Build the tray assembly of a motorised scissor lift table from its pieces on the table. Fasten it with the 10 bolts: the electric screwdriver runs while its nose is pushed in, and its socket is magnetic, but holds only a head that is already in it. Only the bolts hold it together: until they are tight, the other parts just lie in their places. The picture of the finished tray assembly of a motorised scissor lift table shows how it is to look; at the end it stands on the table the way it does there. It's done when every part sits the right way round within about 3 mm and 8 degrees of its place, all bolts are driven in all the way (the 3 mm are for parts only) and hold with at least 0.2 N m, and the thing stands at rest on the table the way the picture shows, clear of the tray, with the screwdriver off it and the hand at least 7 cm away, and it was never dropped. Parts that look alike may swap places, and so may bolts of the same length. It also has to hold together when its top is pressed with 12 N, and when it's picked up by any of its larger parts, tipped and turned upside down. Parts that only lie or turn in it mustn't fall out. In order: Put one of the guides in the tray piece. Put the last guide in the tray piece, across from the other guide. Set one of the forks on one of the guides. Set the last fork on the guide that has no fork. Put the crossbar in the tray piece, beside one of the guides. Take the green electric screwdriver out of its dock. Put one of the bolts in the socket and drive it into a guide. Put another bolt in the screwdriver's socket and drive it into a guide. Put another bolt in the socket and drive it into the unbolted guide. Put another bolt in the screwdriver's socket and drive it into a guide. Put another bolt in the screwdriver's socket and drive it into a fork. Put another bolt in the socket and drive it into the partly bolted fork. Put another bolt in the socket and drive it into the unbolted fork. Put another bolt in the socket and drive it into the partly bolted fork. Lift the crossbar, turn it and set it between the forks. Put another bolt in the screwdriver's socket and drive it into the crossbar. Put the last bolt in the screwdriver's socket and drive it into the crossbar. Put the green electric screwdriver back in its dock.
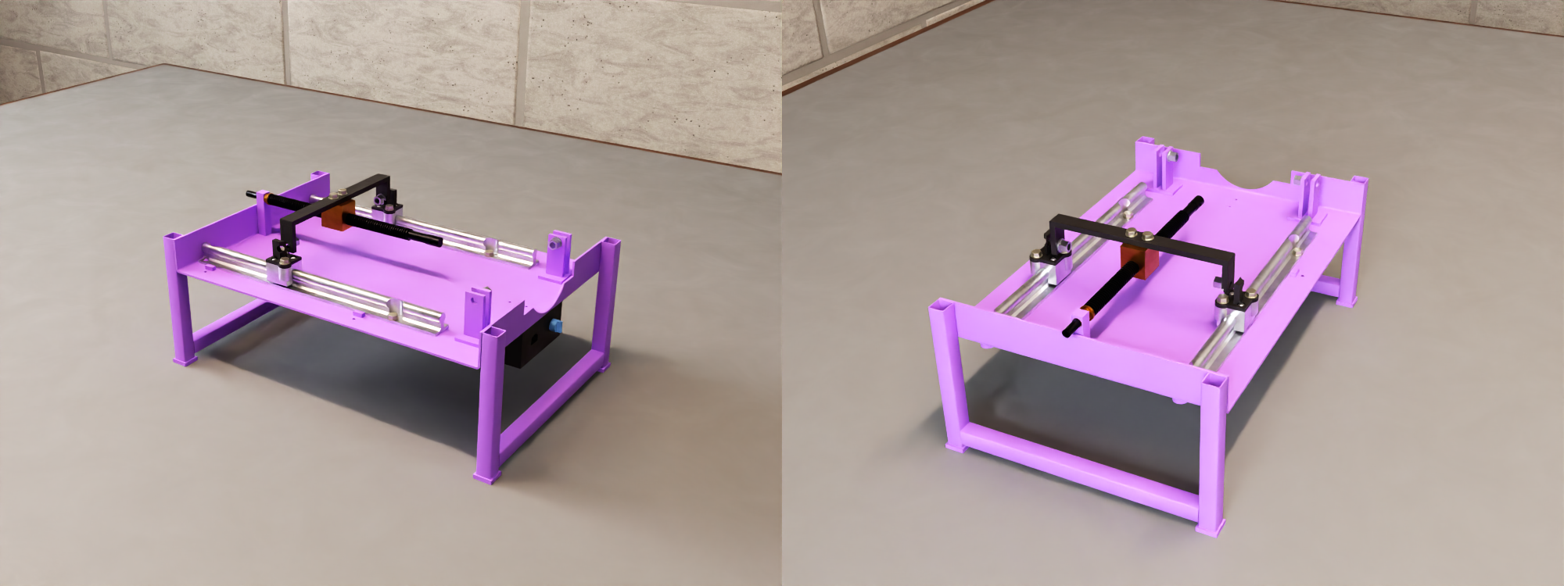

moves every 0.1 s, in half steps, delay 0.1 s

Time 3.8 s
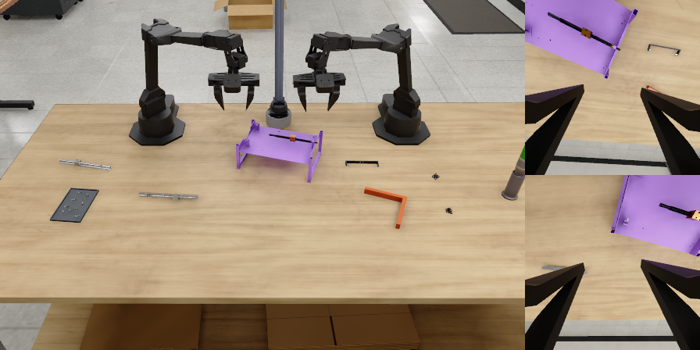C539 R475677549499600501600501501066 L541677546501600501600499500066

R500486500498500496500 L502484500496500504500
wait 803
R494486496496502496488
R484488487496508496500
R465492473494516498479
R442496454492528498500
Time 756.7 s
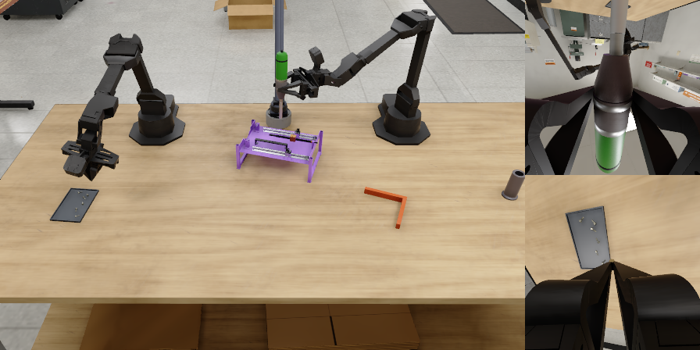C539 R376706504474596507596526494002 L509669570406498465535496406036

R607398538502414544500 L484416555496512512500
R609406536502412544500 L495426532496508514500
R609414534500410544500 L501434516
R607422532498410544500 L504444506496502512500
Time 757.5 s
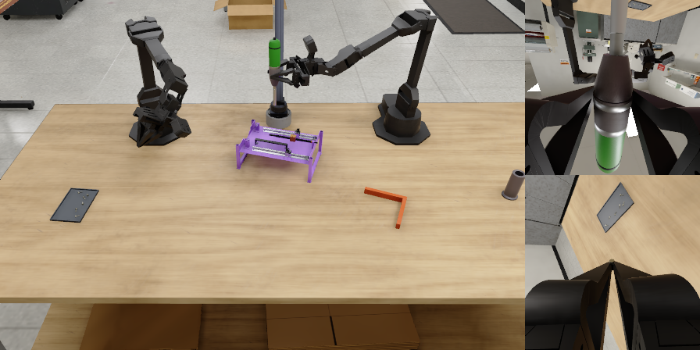C539 R412686514443575467536559572002 L505666579404499472528497404036

R615442538489410542500
R614442544487410542500
R614444550486410545500
R616448558482412545500
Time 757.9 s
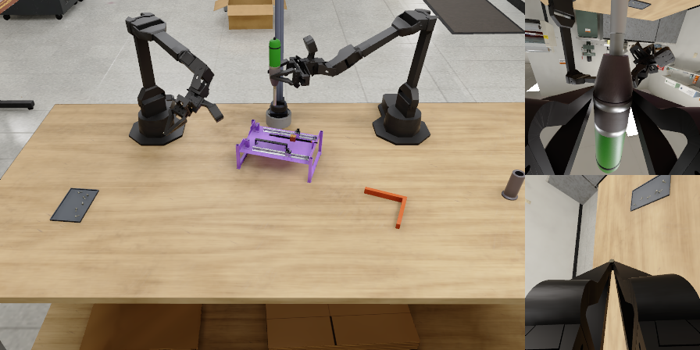C539 R429680519449563441489563577002 L505666578404499472528497404036

R620454564480412545500
R623460572476414545500
R623468578474416545500
R621482586471420543500
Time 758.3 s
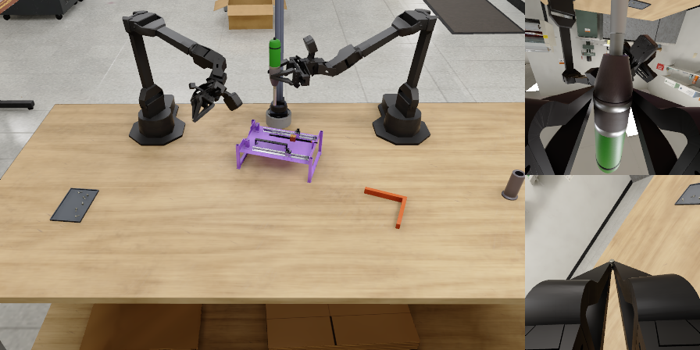C539 R451675530474544414434557549002 L505666578404499471529497404036

R621498590471424541500
R615508594471428537500
R609518598471430535500
R604530605471432531500
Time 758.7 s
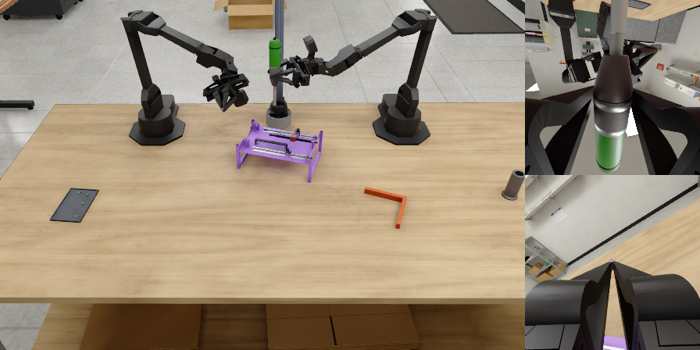C539 R470676545504528404410542508002 L505666578404499471529497404036

R598540611471434529500
R590544615473436525500
R582548619475436525500
R572552620477438523500
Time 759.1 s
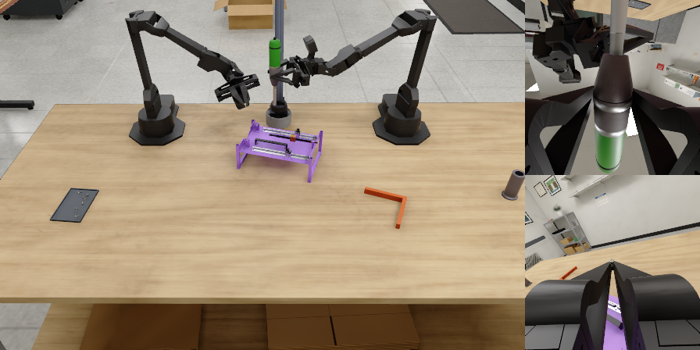C539 R485683562535517408408526470002 L505665578404499471529497404036

R564554620479440523500
R558550606483444519500
R555544586485452517500
R560526544490466510500
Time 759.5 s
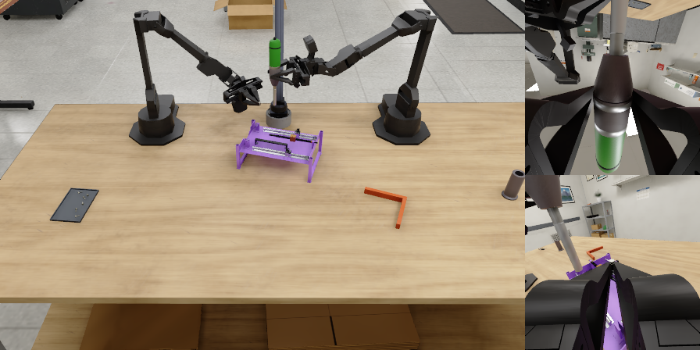C539 R495692581561514422421510440002 L505665578404499471529497404036

R562510504492478504500
R559496478
R549486466
R533486477
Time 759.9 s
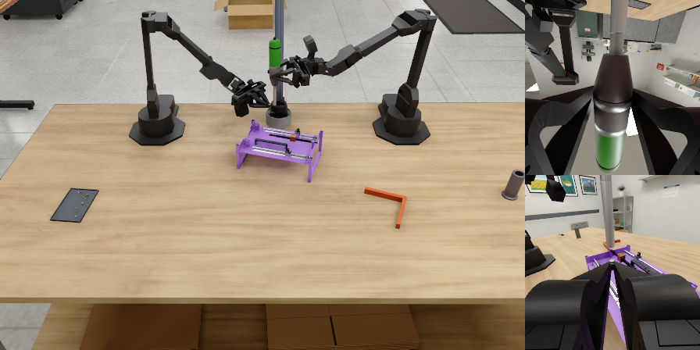C539 R504696582569514429428504431002 L505665578404499471529497404036

hold
R512486498
R506484500
hold
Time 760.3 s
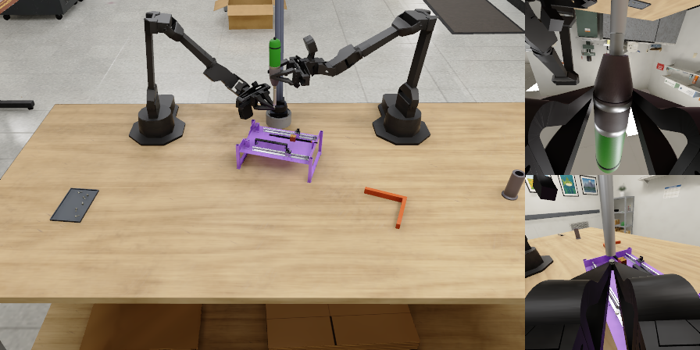C539 R506696580569514429428504430002 L505665578404499471529497404036

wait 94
L502460502
L498470500498500508500
L496480500500500506500
L494482500
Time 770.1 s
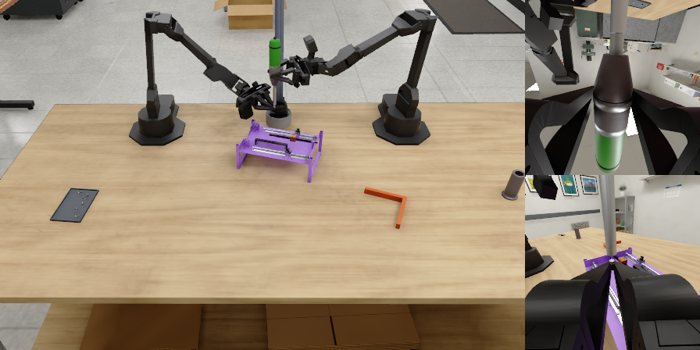C539 R506696580570514429428504430002 L505665578404499471529497404036

hold
L498468502
L502458502496502510500
hold
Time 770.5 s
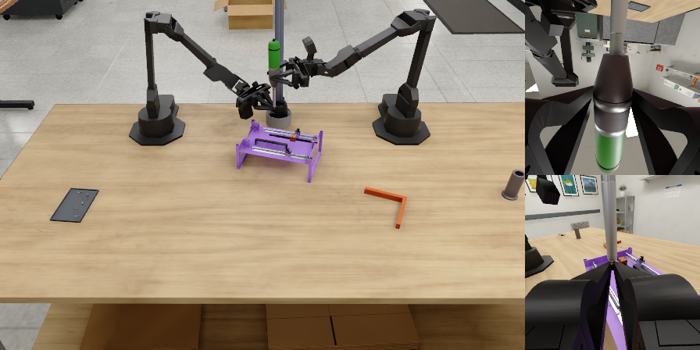C539 R506696580570514429428504430002 L505667578404500471529497404036

hold
hold
L504456498
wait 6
L502460500
L500468500496500508500
R504478500498500494500 L496482502496502504500
R506466500498500490500 L494500502496502498500
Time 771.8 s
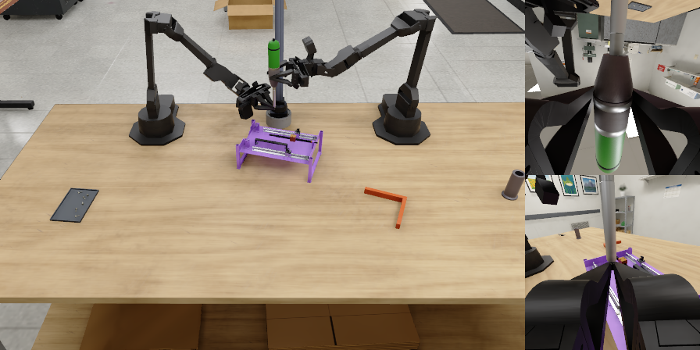C539 R506696580570514429428504430002 L504667579404500472528497404036

R508456502496500488500 L494514502498502494500
R508454502 L494516500
R508452502496500486500 L496514500
L496510500500500496500
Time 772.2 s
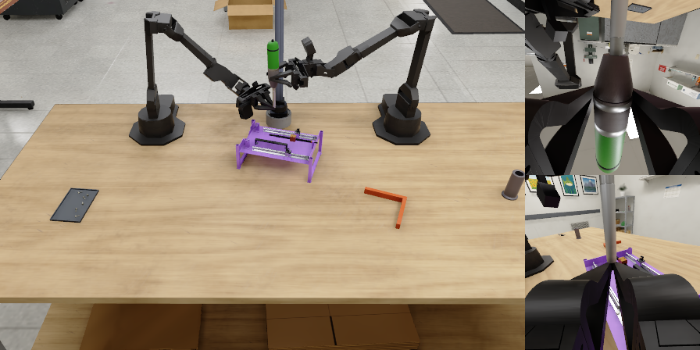C539 R506696580569514429428504430001 L504668579404502473527494404036

R508456502496498488500 L498500500500500500500
R506466500496498490500 L498488500500500504500
R506474500498498492500 L498480500500500506500
R506474502498498494500 L498478502
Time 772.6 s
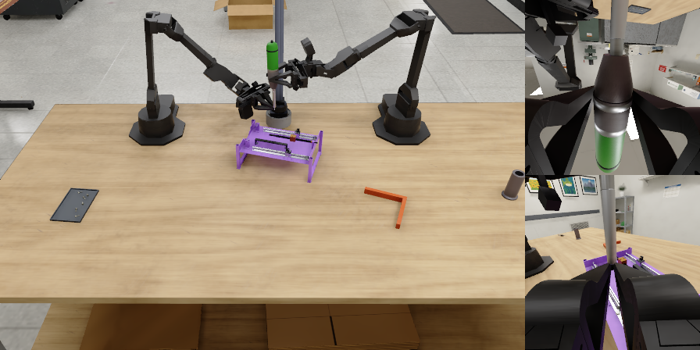C539 R506696580569514429428505431002 L504668579404501473527494404036

hold
R506474504496498494500
R506472504
hold
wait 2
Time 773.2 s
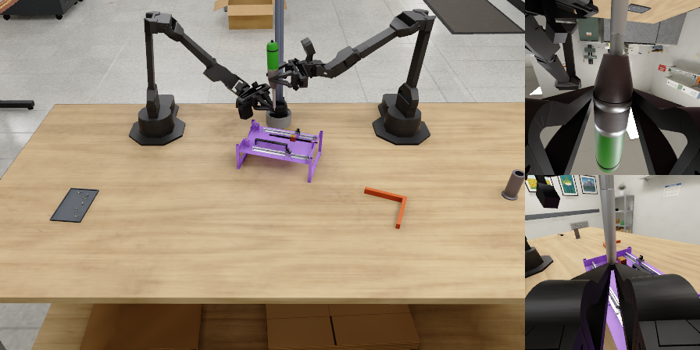C539 R506696580569514429428505431002 L504668579404501473527494404036

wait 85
R506472502 L498478502
R504478500498500494500 L500468502498500508500
R504482500500500494514 L502460502496500510500
R502484500500500496513 L502458502
hold
hold
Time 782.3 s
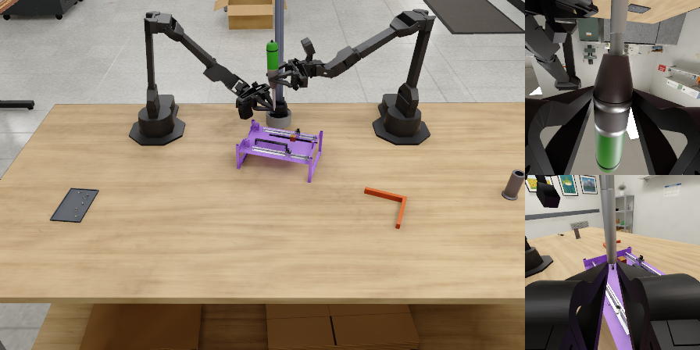C539 R506696580569514429428505431015 L504668578404501473527494404036

R500484502 L502460502
R490482510 L502462502
R477482523
R459480531496500496500
R443478530492500498500 L500464498
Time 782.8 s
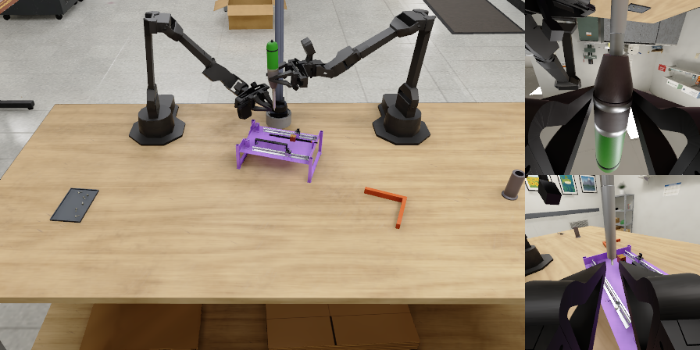C539 R504697581569515429428504431015 L504668578404501473527494404036

R428480506482500505500 L493472482498496510500
R417482479470498513500 L485482463498494510500
R404488453461498519500 L474492435498488510500
R396494442453496526500 L469498411498484512500
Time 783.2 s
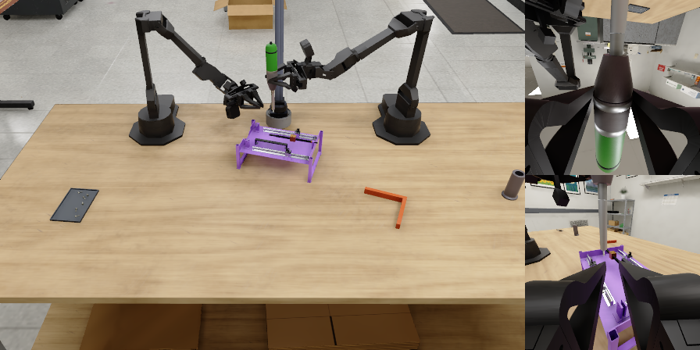C539 R491696581569511429429489430015 L502670575404501471529495405036

R388500442451494530500 L468504391498480512500
R388504452451492532500 L472508383498478514500
R397506466457492529500 L476508389498480514500
R411508479465492525500 L483508403496482514500
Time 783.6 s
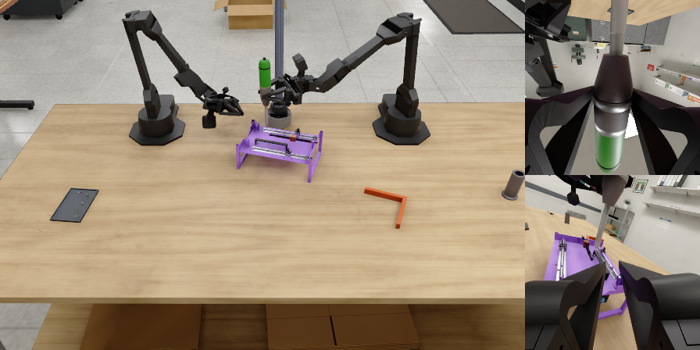C539 R473699572570506428437459435015 L498677558408500460540496408036

R432506490475492519500 L488506428496486512500
R450504498482494513500 L490506452
R470498501488496506500 L493508476
L496508490496498508500
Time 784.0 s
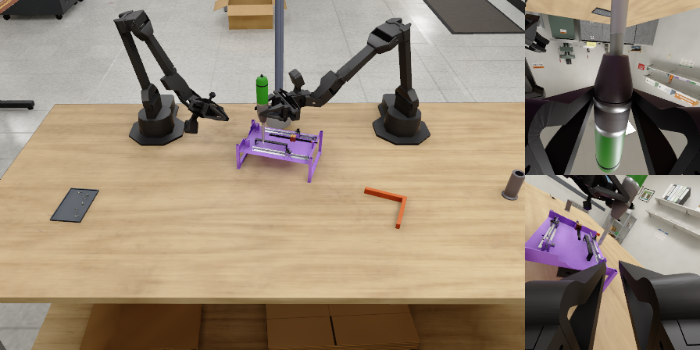C539 R464701571571506430444445438015 L496685549411499455545496411036

R496492500 L498496496
R502492500 L500484500
L502466500496500508500
R502492500 L502454500494500510500
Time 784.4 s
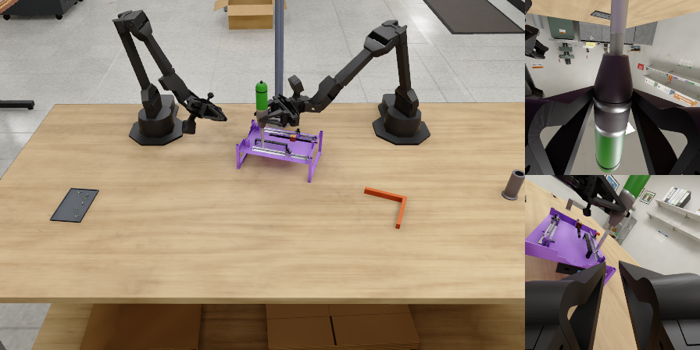C539 R464701571572505430444444439015 L496687548411499455545496411036

L500452500
hold
hold
L502450500
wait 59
L500452500
hold
hold
hold
hold
hold
hold
hold
hold
hold
hold
hold
hold
hold
hold
hold
hold
hold
hold
hold
hold
hold
hold
hold
hold
hold
hold
hold
hold
hold
hold
L498460500
L496472500494502508500
L494476502
hold
L496476498
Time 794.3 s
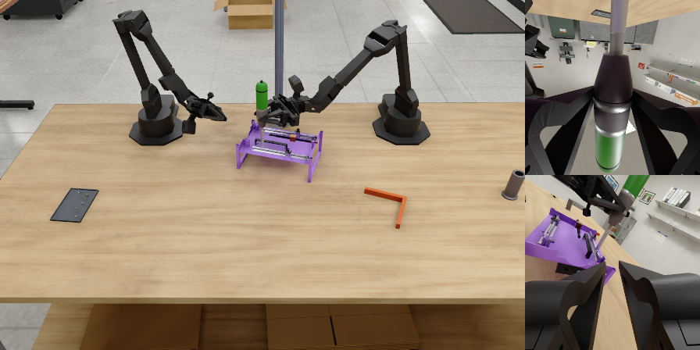C539 R464701571572505430444444439015 L496688549411498455545496411036

L496476498
L496476498498500506500
L496478498
L496478498
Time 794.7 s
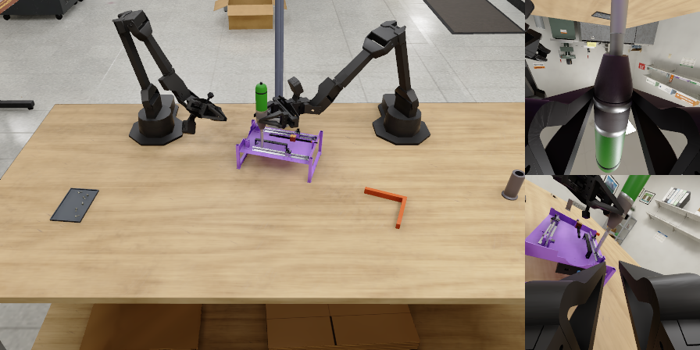C539 R464701571572505430444444439015 L496689549411498455545495411036

L496480498496500504500
L496480498498500504500
L496478498
hold
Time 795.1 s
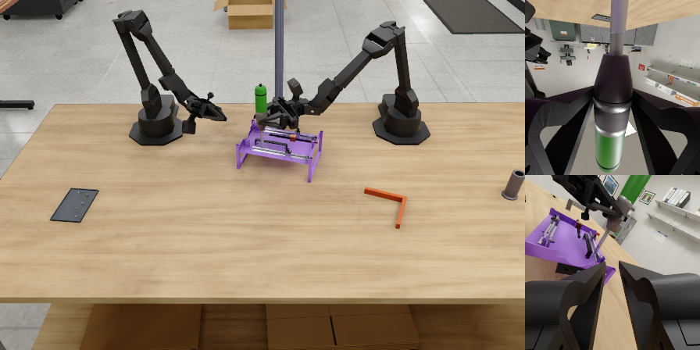C539 R464701571572505430444444439015 L496690549411500455545495411036

hold
hold
hold
hold
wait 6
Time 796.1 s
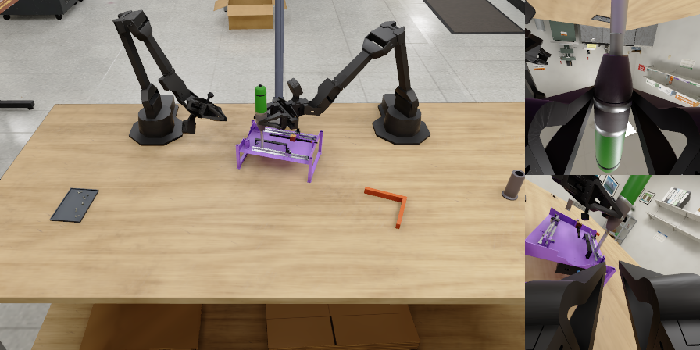C539 R464701571572505430444444439015 L496690549411500455545495411036

hold
hold
hold
hold
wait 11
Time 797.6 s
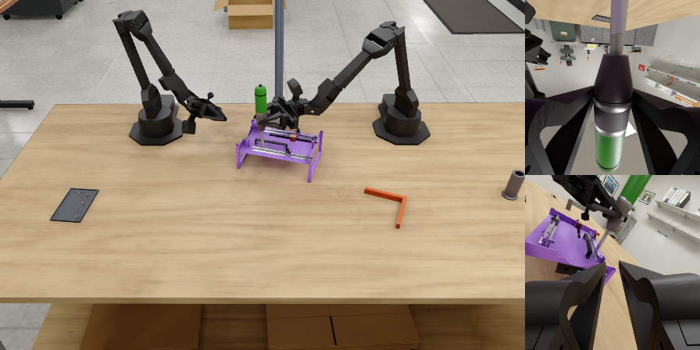C539 R464701571572505430444444439015 L496690549411500455545495411036

hold
hold
hold
hold
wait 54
